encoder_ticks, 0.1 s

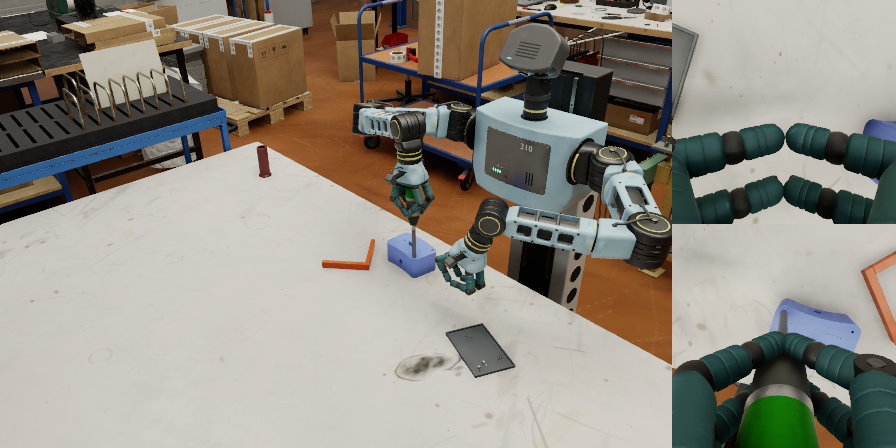R joints 99 35 -77 105 -78 99 -27, 428 -76 196, 2 9 -100, 17 -98 -9, 0, tips 20 -5 125, 19 5 126, -19 11 129, -19 -15 130. L joints 82 50 -81 111 -90 73 -29, 468 100 81, 12 -35 -93, -1 -94 35, 0, tips 19 9 106, 19 -8 105, -19 -8 105, -19 7 105. Torso joints 561. Base. Camera 1352 833 929, -52 -69 -51, -78 63 -6
3174,2442,1166,3246,1163,3179,1743,0,20,-5,125,19,5,126,-19,11,129,-19,-15,130,2984,2615,1122,3315,1025,2880,1722,0,19,9,106,19,-8,105,-19,-8,105,-19,7,105,561,0,0,2048

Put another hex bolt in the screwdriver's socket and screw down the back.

3118,2610,1222,3386,1159,3065,1709,0,18,10,117,19,-22,107,-19,-23,104,-19,22,104,2987,2597,1111,3262,1013,2915,2049,0,19,6,106,19,-4,104,-19,-4,104,-19,3,104,561,0,0,2048
